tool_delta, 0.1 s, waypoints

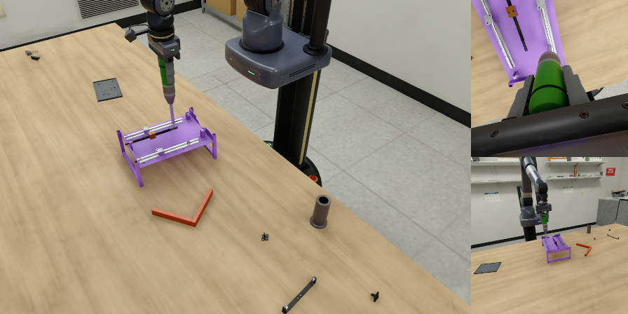R -196 585 999, 0 100 1, -54 -1 84, 37. Base. Camera 842, 1 67 74, 100 -1 0

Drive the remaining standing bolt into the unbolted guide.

R500497487500500500490 B500499500
